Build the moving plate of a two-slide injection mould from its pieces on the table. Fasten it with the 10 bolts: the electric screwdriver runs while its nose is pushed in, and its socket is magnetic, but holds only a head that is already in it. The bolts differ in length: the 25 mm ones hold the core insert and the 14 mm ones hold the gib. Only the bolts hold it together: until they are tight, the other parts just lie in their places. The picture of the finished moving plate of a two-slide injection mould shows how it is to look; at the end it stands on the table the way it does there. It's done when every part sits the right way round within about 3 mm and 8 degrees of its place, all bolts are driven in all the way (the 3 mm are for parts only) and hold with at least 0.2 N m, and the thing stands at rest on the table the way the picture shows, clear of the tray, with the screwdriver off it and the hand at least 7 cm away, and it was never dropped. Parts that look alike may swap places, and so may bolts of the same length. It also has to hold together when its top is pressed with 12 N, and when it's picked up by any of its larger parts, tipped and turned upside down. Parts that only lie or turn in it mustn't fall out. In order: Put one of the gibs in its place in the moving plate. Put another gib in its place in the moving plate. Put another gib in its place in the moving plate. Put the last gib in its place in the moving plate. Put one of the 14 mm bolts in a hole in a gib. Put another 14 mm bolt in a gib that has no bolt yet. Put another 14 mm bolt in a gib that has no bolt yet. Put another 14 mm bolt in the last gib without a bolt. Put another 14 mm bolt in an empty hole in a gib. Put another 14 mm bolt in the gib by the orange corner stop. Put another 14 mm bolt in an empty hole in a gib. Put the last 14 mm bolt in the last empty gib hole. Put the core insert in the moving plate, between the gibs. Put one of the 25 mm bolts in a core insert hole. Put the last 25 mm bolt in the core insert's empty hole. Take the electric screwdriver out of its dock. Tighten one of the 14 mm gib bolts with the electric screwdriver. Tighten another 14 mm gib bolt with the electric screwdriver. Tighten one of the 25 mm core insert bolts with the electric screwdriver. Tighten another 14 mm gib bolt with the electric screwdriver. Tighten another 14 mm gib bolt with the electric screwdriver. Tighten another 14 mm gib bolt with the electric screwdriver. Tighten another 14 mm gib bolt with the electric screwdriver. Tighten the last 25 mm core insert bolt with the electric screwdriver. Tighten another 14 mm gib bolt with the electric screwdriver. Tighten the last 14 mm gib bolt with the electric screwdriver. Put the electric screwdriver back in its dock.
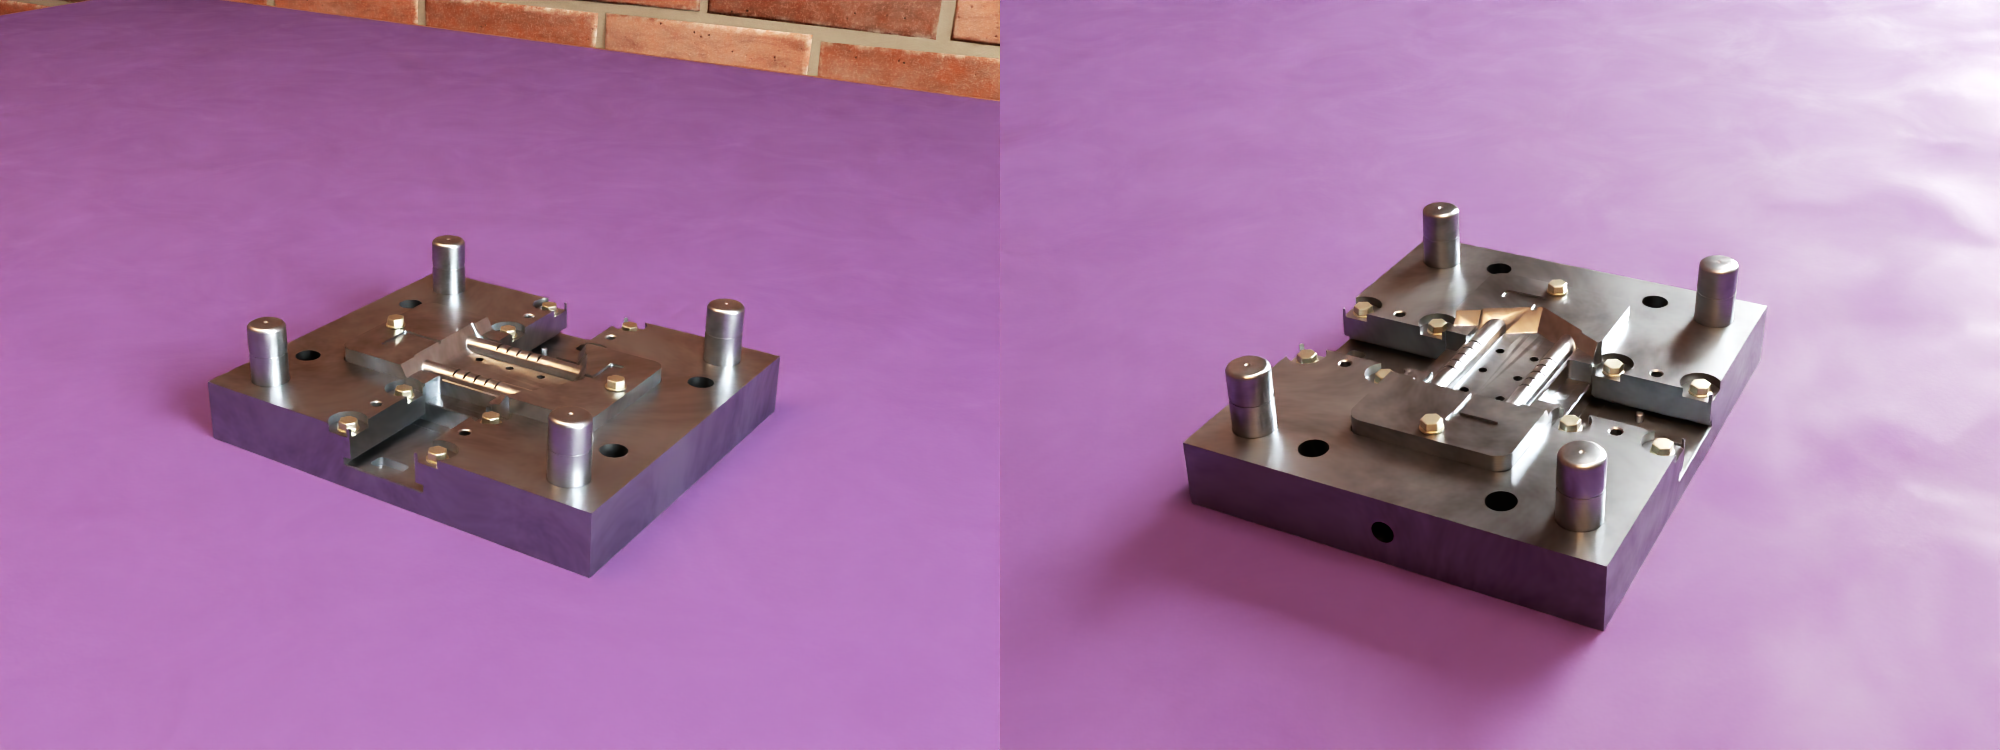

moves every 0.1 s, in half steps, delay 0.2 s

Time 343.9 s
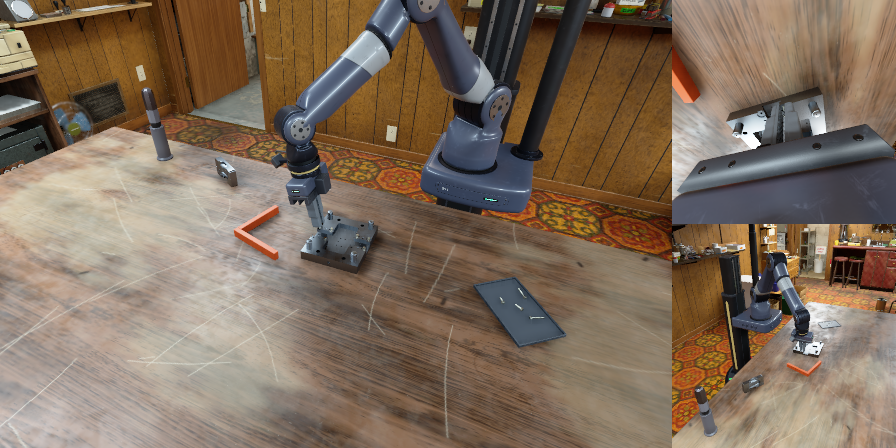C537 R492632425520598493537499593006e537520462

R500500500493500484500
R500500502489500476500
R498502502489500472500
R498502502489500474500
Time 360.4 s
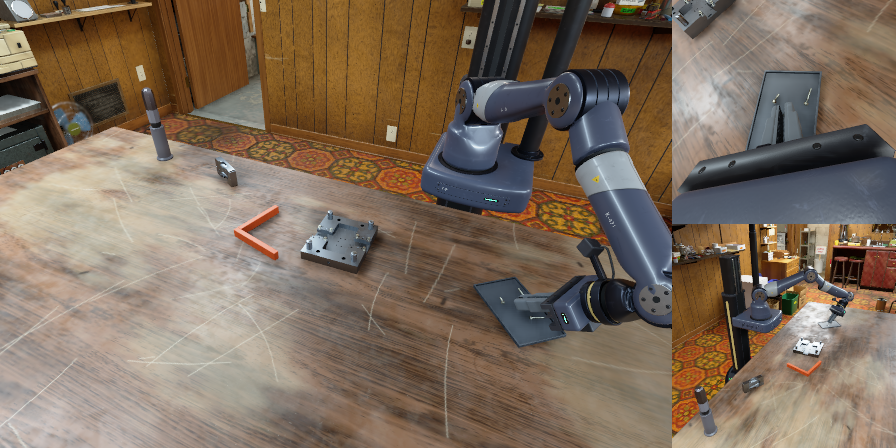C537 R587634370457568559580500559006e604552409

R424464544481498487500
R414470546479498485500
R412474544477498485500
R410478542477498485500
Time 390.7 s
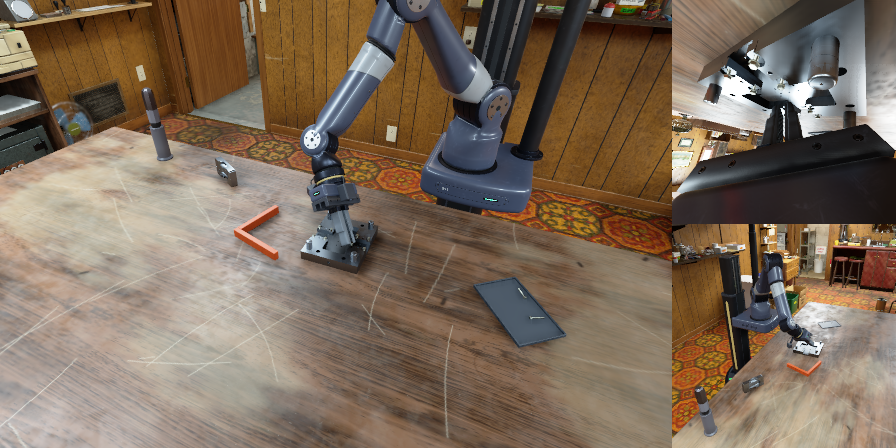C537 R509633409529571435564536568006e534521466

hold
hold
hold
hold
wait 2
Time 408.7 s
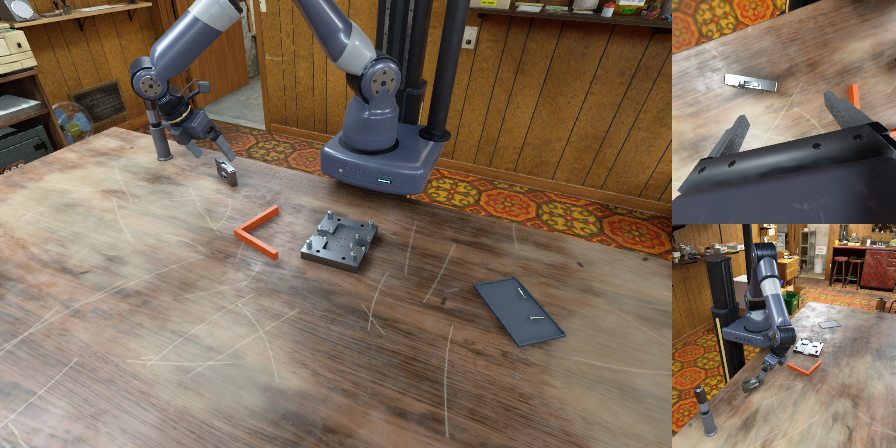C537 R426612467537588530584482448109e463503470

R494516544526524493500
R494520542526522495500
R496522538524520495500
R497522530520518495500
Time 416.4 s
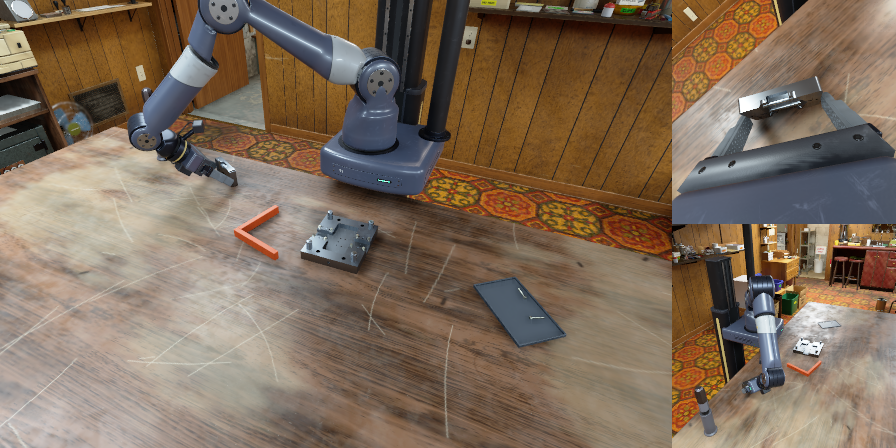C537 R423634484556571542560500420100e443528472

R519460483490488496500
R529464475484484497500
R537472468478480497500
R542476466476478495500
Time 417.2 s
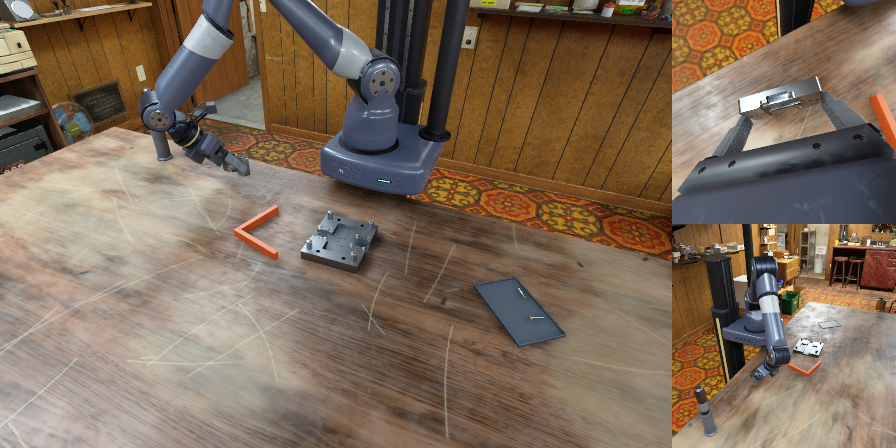C537 R434623475551578536575480437100e455512470

R544482464474476495500
R544482462474476495500
R544484464474478497500
R544486464474478497500
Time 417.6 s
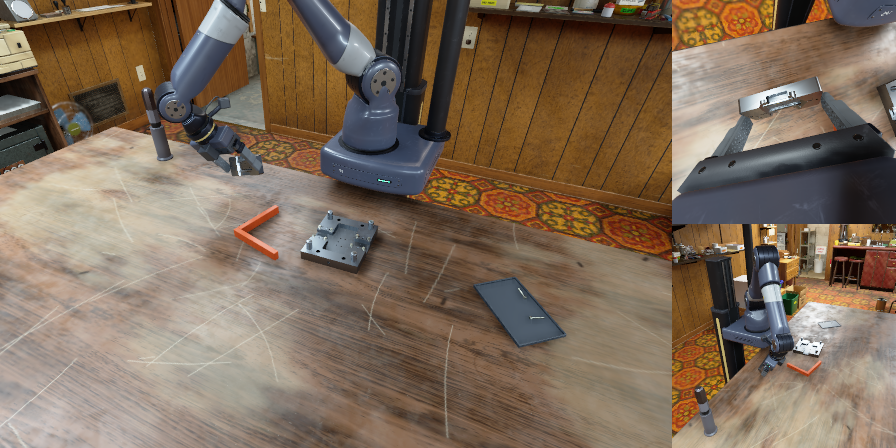C537 R443620467547583528584467457100e463504468

R542486464474476495500
R540488464474476495500
R540488466474478495500
R542488466474478495500
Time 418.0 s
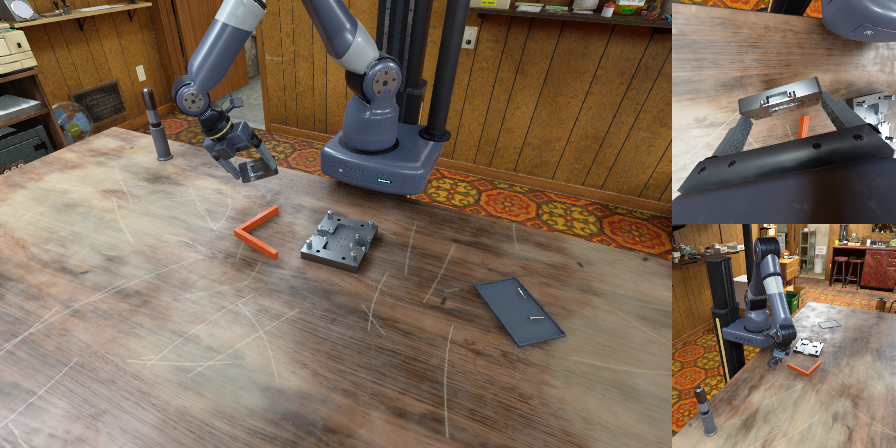C537 R453618459545587519589458481100e470497467

R540490466474476495500
R538492466474476495500
R540494466474478495500
R542494466474478495500
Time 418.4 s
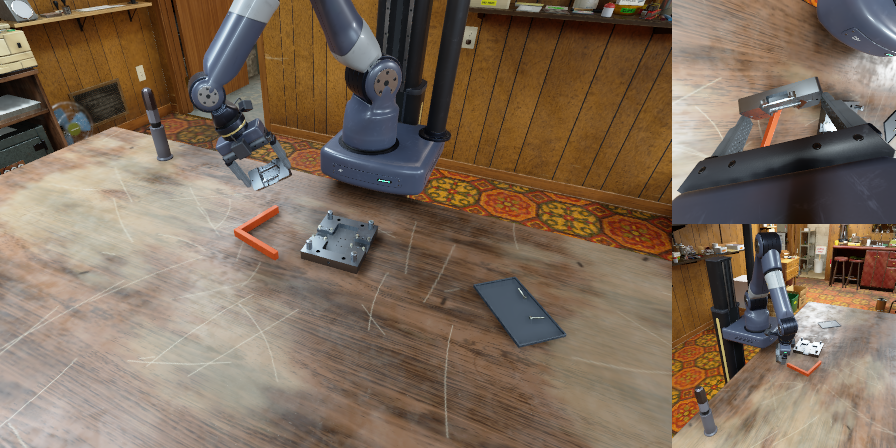C537 R462617451545589509589454506100e476493467

R544494464474476497500
R544496464474476497500
R544498464474476495500
R540500464474478495500
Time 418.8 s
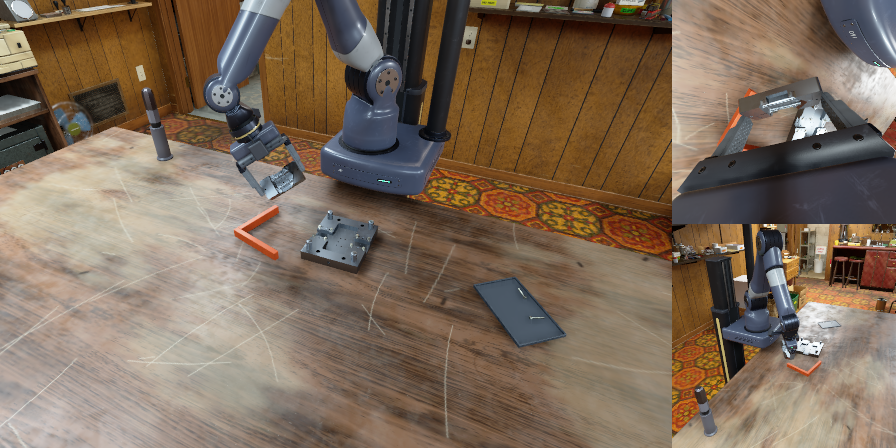C537 R471616444547588499584455531100e480491466

R540500464474478495500
R540500464474476495500
R542502464474476495500
R542502464474476495500
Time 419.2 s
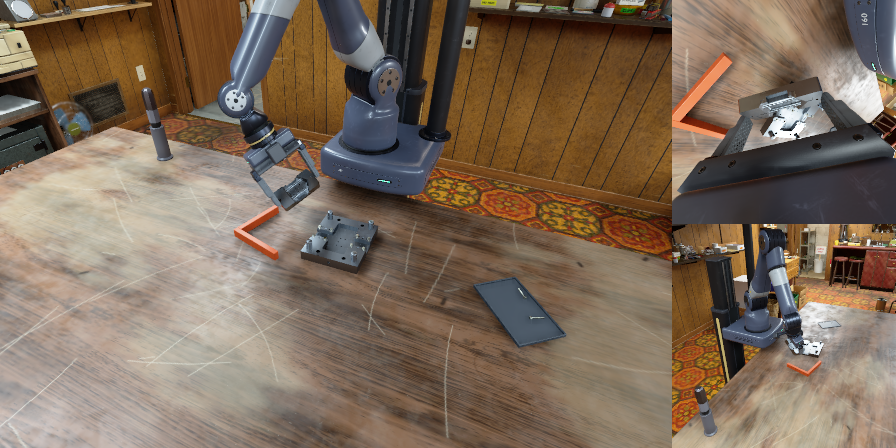C537 R481617435551586490575462554100e483491463

R542502464472478495500
R542502464472478495500
R540504466474476495500
R540506466474476495500
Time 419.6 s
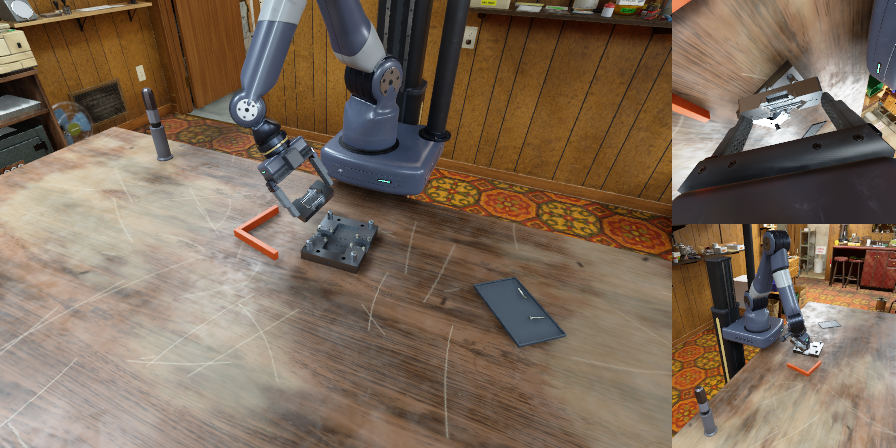C537 R490618427556581483562473573100e483493459

R542508466474476495500
R540510466474478497500
R535516470478482497500
R525518481484486497500
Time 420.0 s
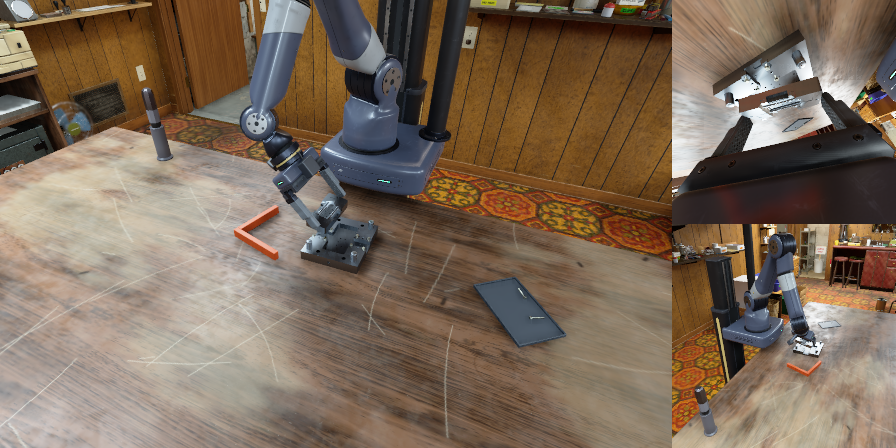C537 R500620420562575478547488587100e483496452

R516518489490490496500
R506514496494496498500
R502510498
R500506500
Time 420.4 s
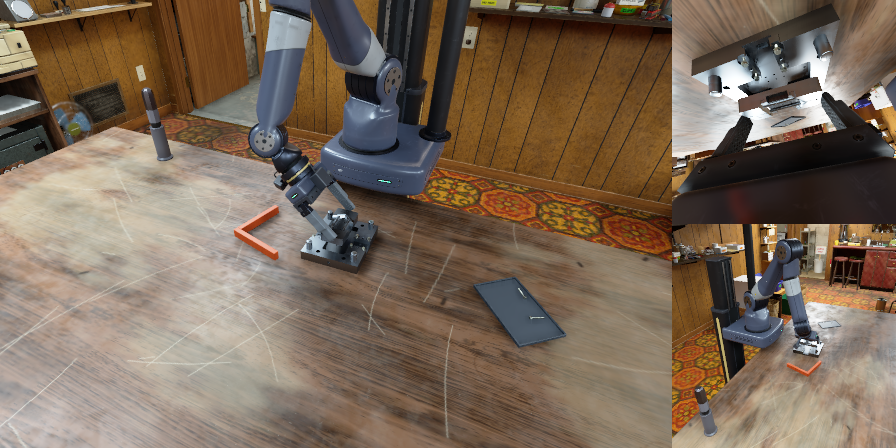C537 R506624415566571475537499593100e481501445

hold
hold
hold
hold
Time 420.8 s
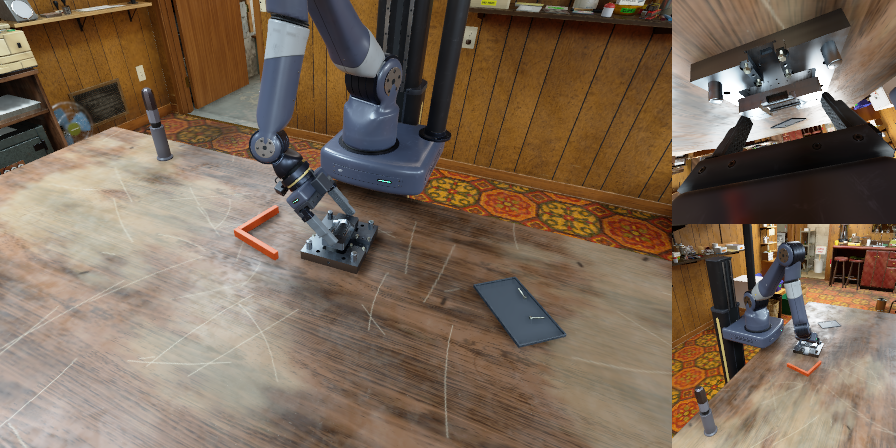C537 R506626414566571475536500593100e480503444

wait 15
R500496502
hold
hold
hold
hold
hold
hold
hold
hold
hold
hold
hold
hold
R500498502500500498500
R500500502498500494500
R500504502498498492500
R500504502500500492500
R500502502500500492500
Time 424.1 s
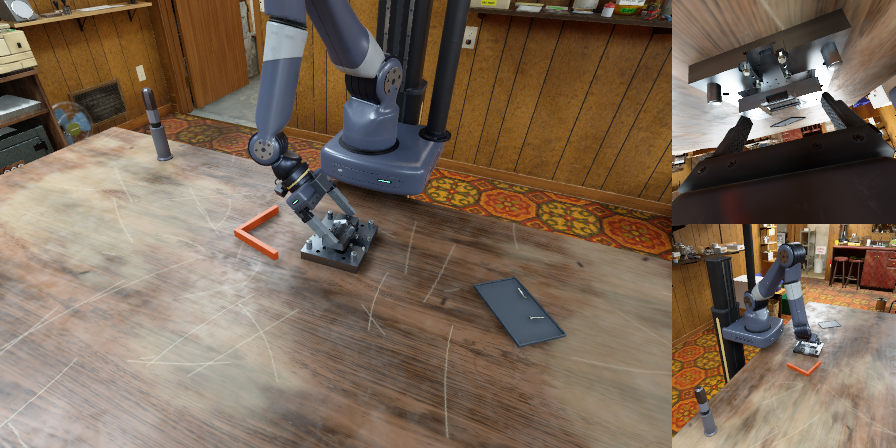C537 R506627414568569474536499593100e479504443

R500502502
R500502502
R502500504
R502500502
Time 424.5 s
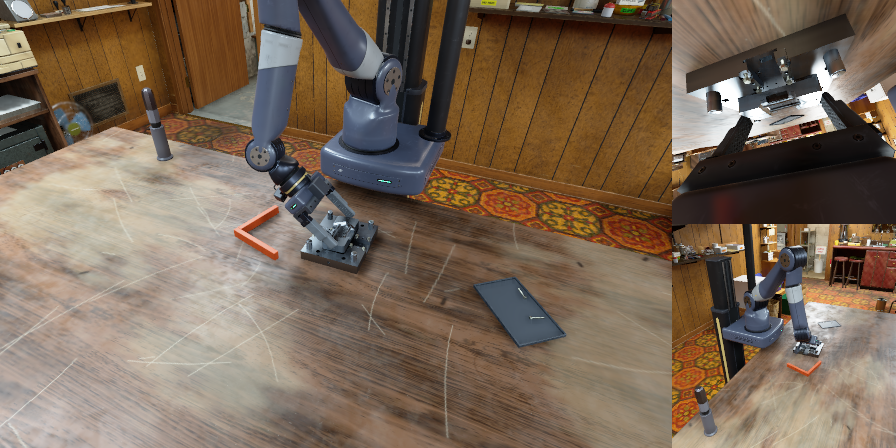C537 R506628414571566475536498593100e477507442

R500500500
R498500498
R498500498
hold
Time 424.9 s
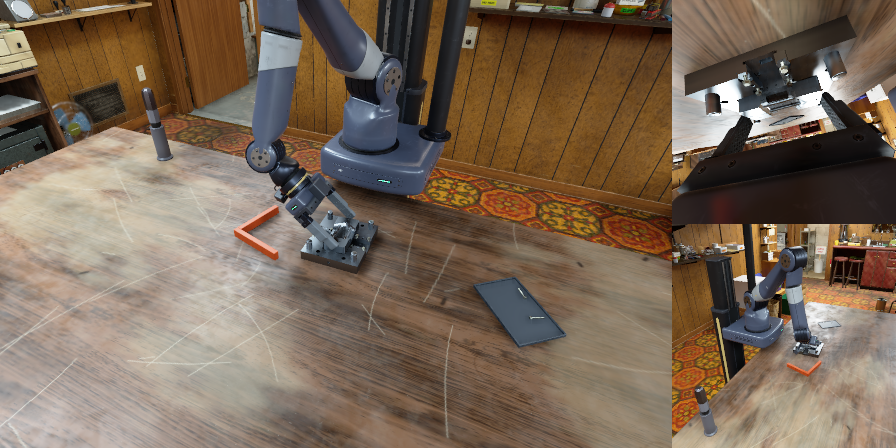C537 R506629414571566475535498593100e476507441

R496500500498500502500
hold
R496500502498500504500
R496498502498500504500
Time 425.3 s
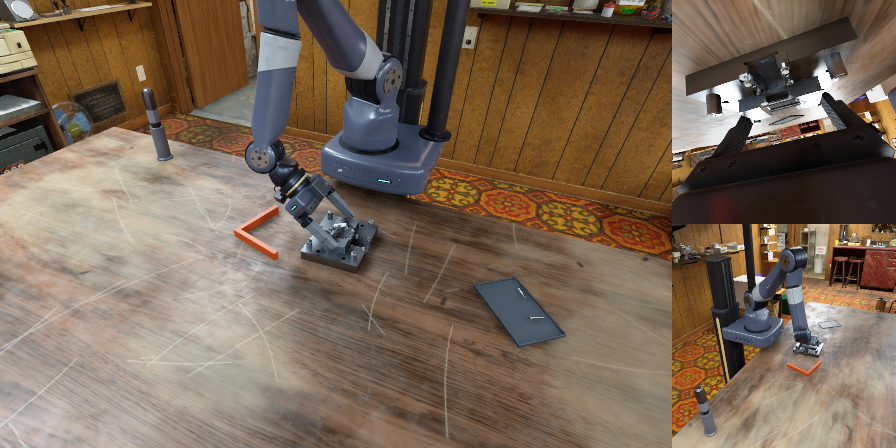C537 R506629414571566474535499594100e476508441

R498500502500500506500
R498500502500500508500
R498500502502500506500
R500500502502500506500
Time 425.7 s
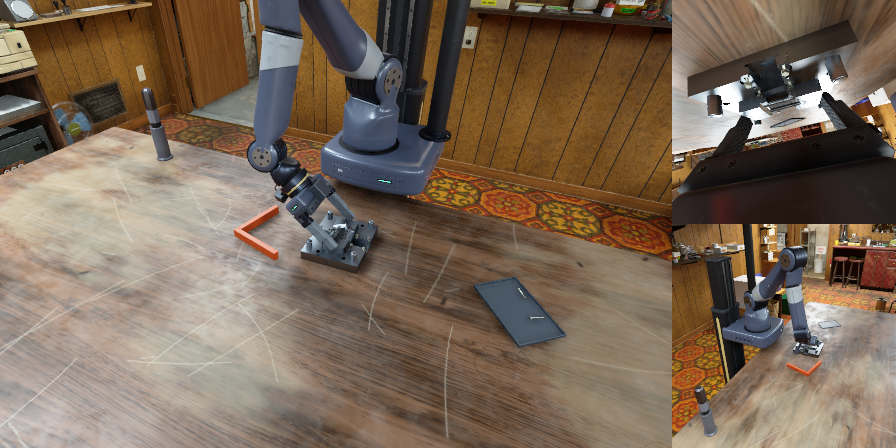C537 R506630414568568474536500593100e477507442

hold
R500498502
hold
hold
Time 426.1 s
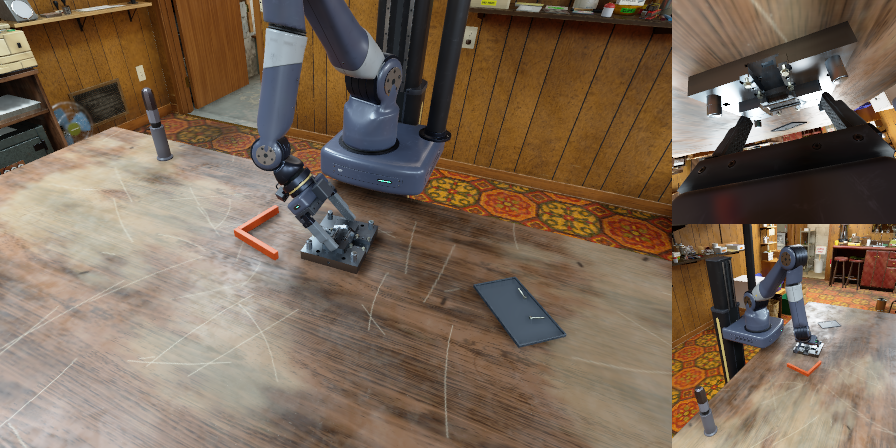C537 R506630414566571475536500593100e478506441

hold
hold
hold
hold
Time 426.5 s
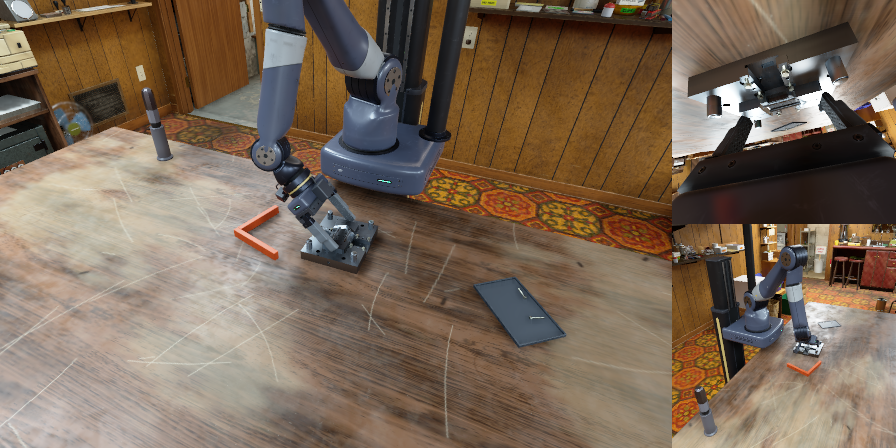C537 R506630414566571475536500593100e478506441

hold
hold
hold
hold
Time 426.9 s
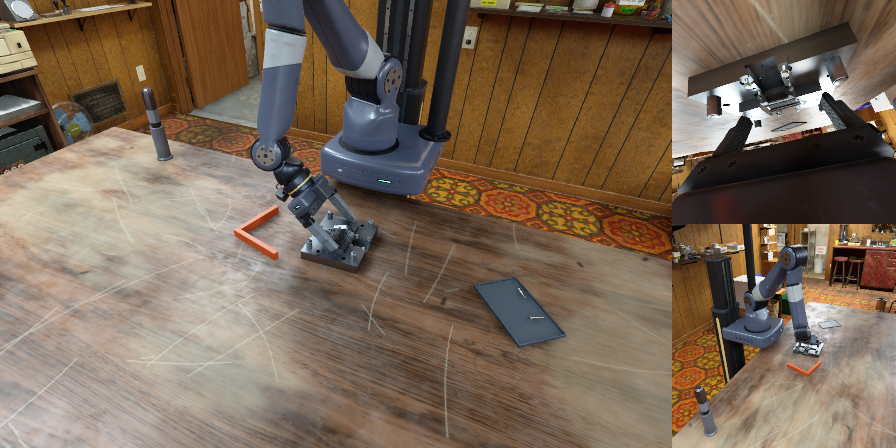C537 R506630414566571475536500593100e478506441

hold
hold
hold
hold
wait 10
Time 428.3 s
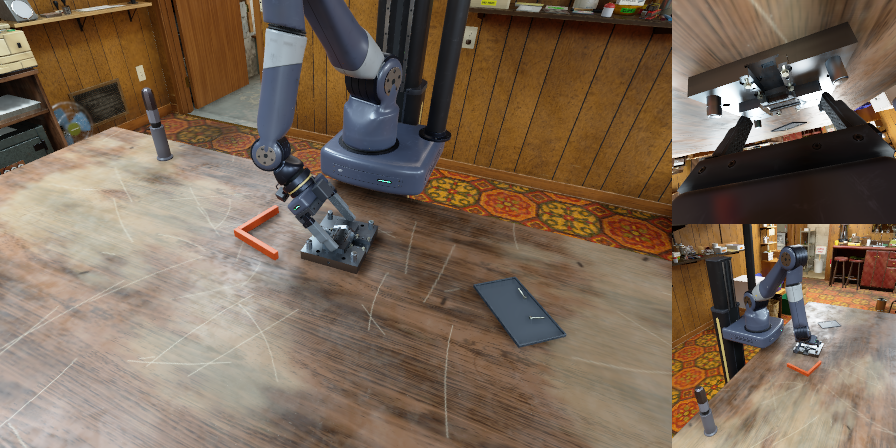C537 R506630414566571475536500593100e478506441

hold
hold
hold
hold
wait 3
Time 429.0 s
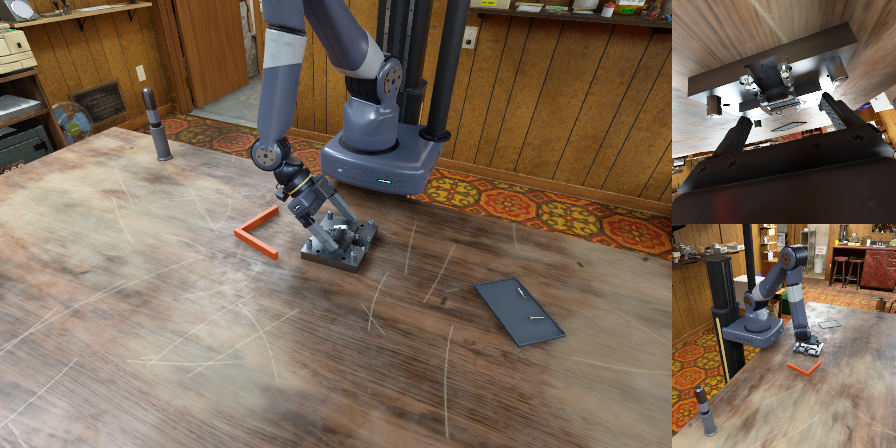C537 R506630414566571475536500593100e478506441

hold
hold
hold
hold
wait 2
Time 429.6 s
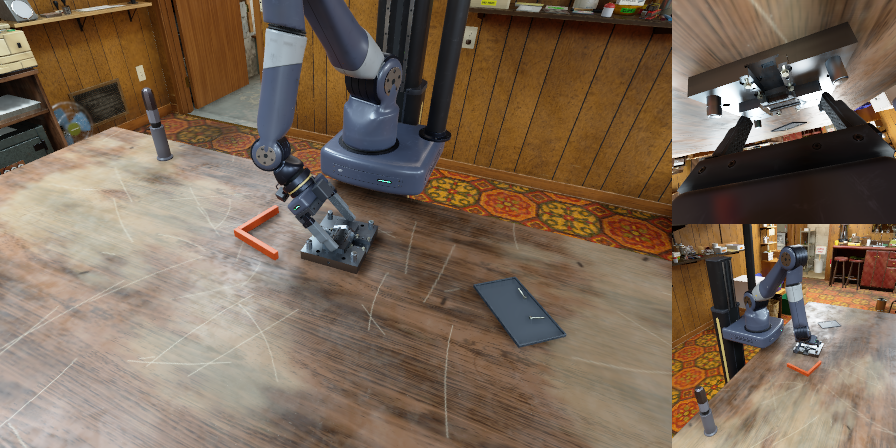C537 R506630414566571475536500593100e478506441

hold
hold
hold
hold
hold
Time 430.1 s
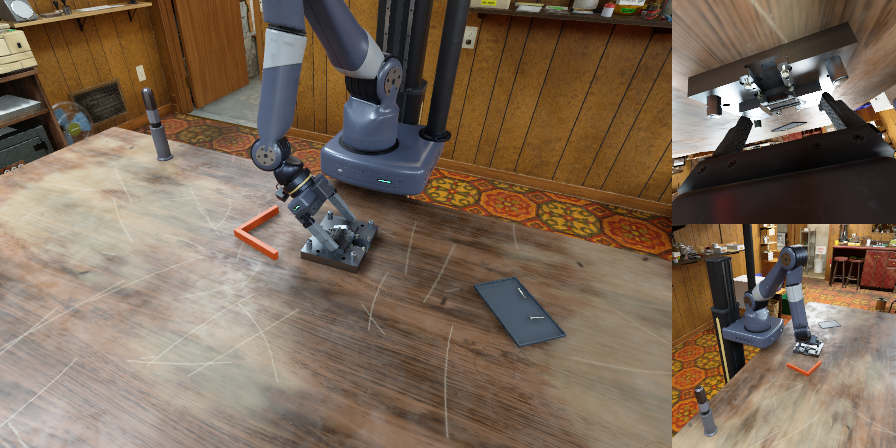C537 R506630414566571475536500593100e478506441

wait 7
R500498502
R500500502
R500502502
R500504502500500500514
hold
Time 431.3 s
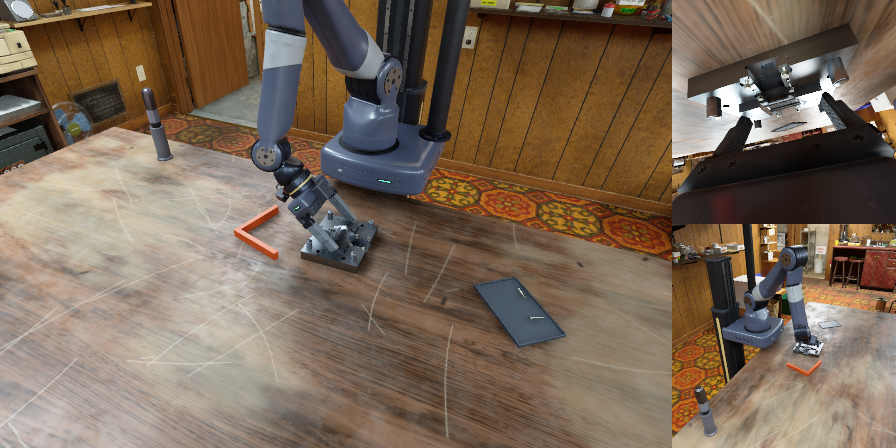C537 R506631414566571475536500593100e478506441

hold
R500500500
hold
R500498500
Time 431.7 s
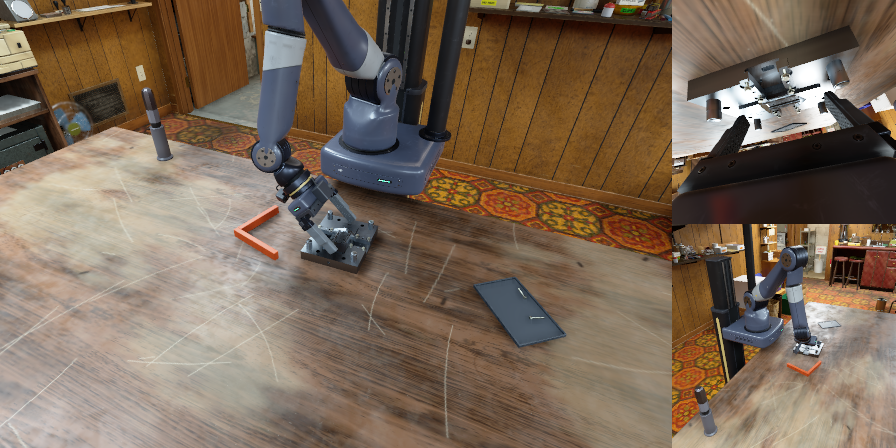C537 R506631414566571475536500593110e478507441

R500492502
R500484502
R502476500498498500495
R506468498496494500500
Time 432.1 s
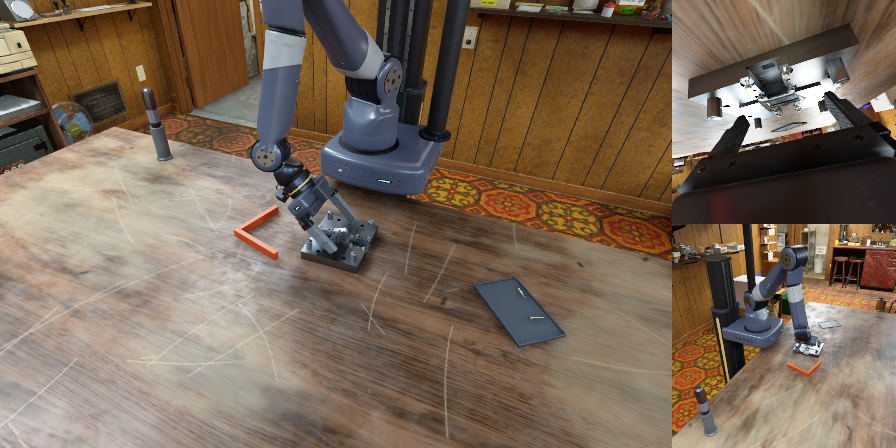C537 R506631414566571475536500593110e478506441

R510468496492490502491
R518472491488482507500
R523478487484476507495
R527482483480472507500
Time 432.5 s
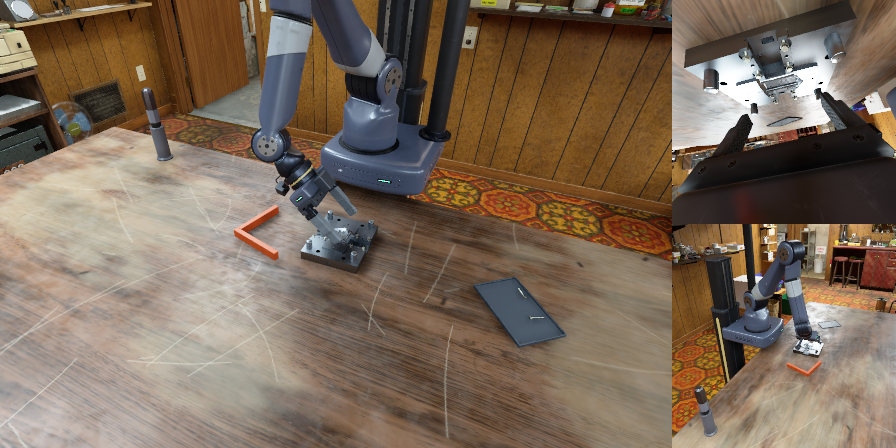C537 R508624413566571475530505595100e482502444

R529486483478472507496
R529490485478470507500
R529494485480470507495
R529494483480470507500
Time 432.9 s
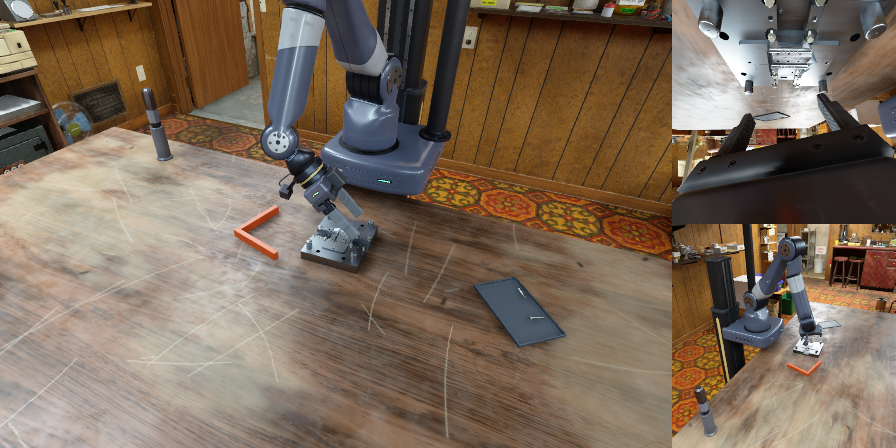C537 R514621410567571479509520598091e488499443

R529494483478470507495
R529494485478470507500
R529494485478470505496
R529494483478470505500
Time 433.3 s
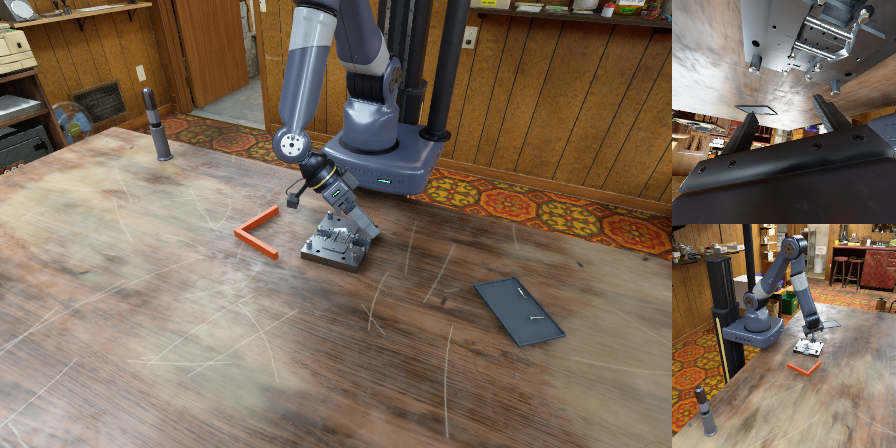C537 R521620406568572484485535593081e494498440

R529494481478470505495
R529494483478470503500
R527494485478470503495
R529496483476470503500
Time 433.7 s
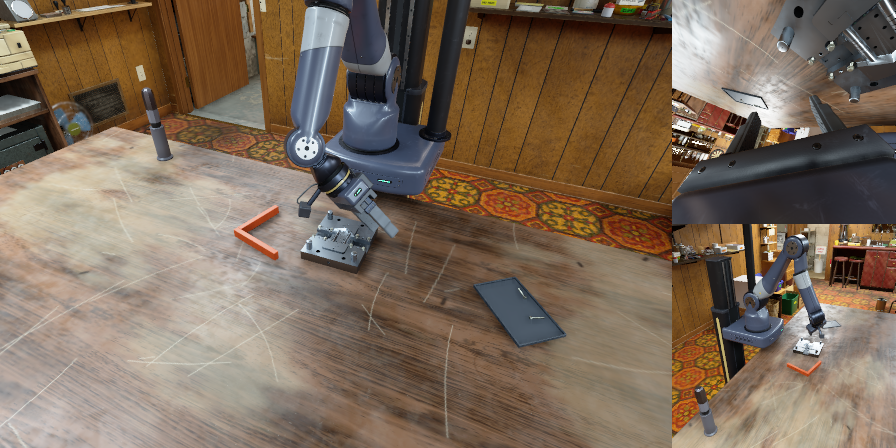C537 R527619402568572488464548580072e499498438

R531498483476472503495
R531498483478472503500
R529496483478470503495
R529496483478470503500
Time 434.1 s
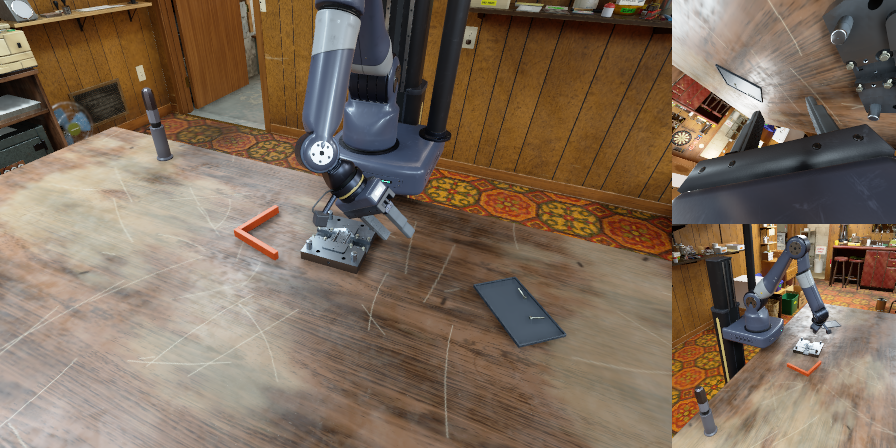C537 R534618398569572491446560560062e503498435

R531498483476470503495
R531500483476472501500
R531500483476472501495
R529500483476470501500
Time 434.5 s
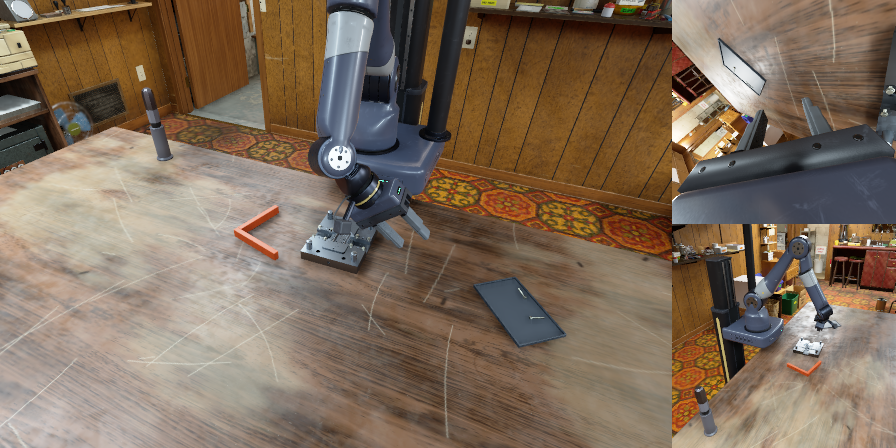C537 R541618394569572494434567535052e508499433

R531498483476470501494
R531498483476472501500
R533500482476472501495
R533502482476472501500
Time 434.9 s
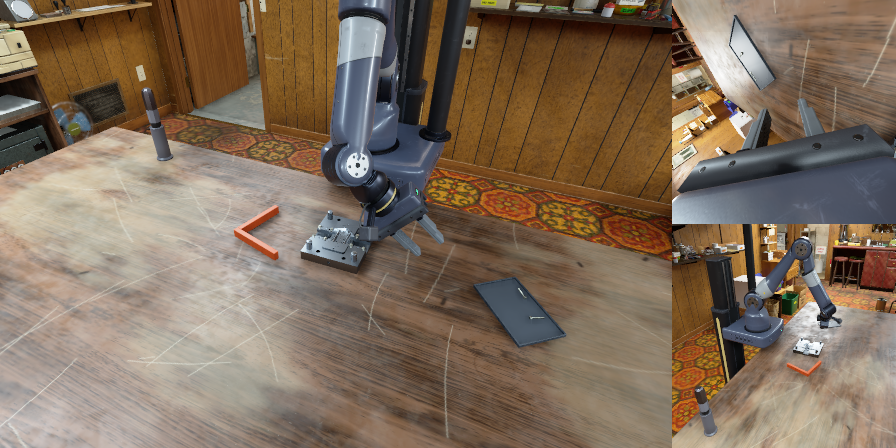C537 R548618390570571497429570507041e512501430

R533502484476472501495
R531502485476472499500
R531502483476470499495
R529504481476472499500
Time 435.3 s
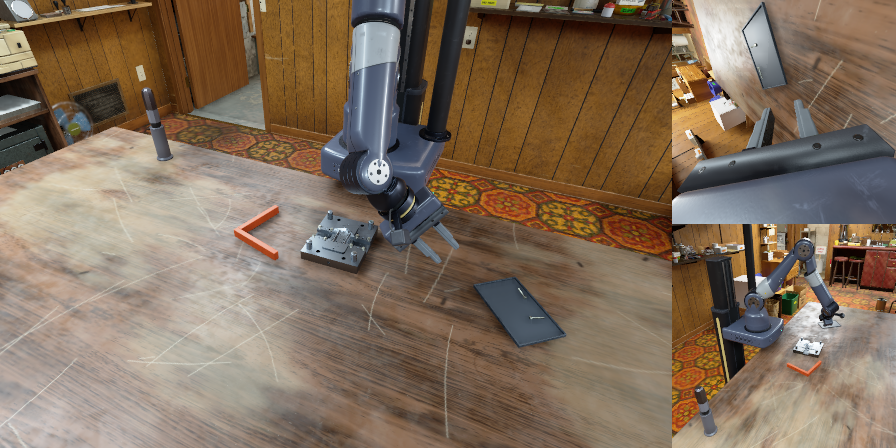C537 R555619386570572499430568479031e517503427

R531504481476472499494
R531504481476472499500
R533504480474472499495
R531504481474472497500
